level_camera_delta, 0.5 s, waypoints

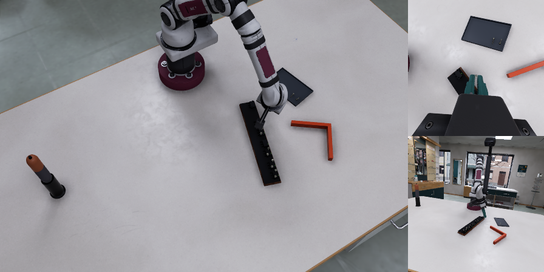R 200 1120 771, 7 89 45, 84 19 -51, 6. Camera 1184, -1 86 51, 100 1 0

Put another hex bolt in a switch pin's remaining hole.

R467510469491512478499
